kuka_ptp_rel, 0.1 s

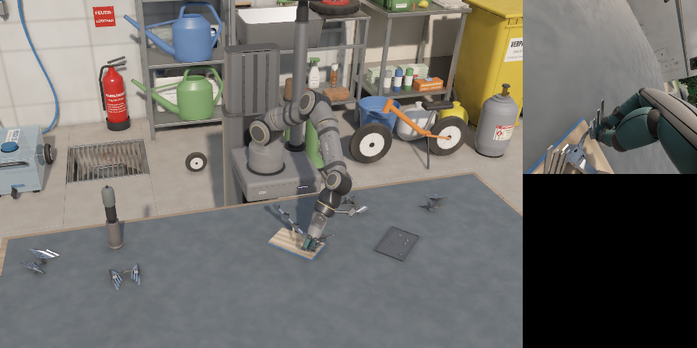R joints -38 48 -39 82 -12 47 54, 572 -7 799, -22 -20 -95, 75 -66 -4, 0, tips 13 34 104, 18 41 105, 4 45 104. Torso joints 430. Base. Camera 1788 -496 1843, -82 23 -52, 26 97 1

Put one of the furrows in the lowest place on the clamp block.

PTP_REL {A1 -0.09, A2 -0.01, A3 -0.01, A4 0.06, A5 -0.01, A6 0.00, A7 0.08}
